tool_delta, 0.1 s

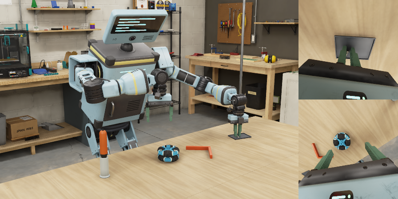R 44 483 1705, 0 100 0, -99 0 -11, 100. L 518 688 2076, 0 100 0, 98 0 21, 13. Base. Camera 707, 0 22 98, 100 1 0

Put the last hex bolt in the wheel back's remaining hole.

R500500500 L500500503 B500500500
